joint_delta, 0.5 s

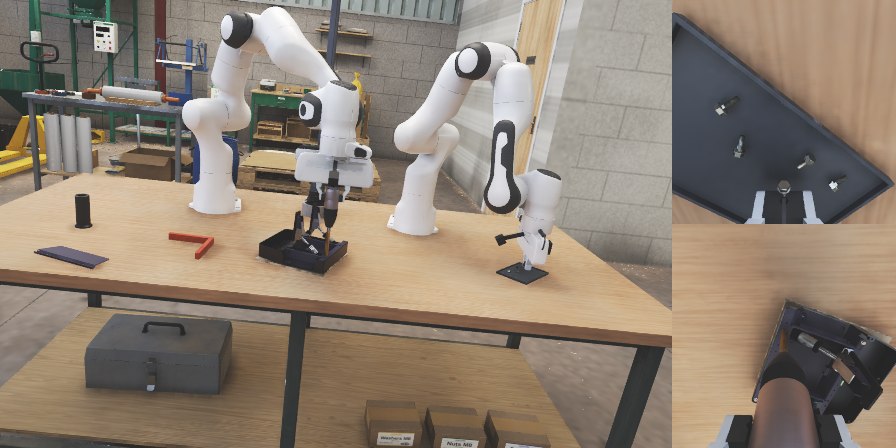R joints 52 21 -11 109 5 50 39, 532 53 212, 1 0 -100, -1 -100 0, 37. L joints -33 23 -8 146 14 12 30, 382 662 26, 0 0 -100, -99 11 0, 2. Camera 1781 46 527, -95 2 -30, -1 99 10

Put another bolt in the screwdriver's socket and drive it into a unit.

R500500500499500501500490 L508483490506493512505502
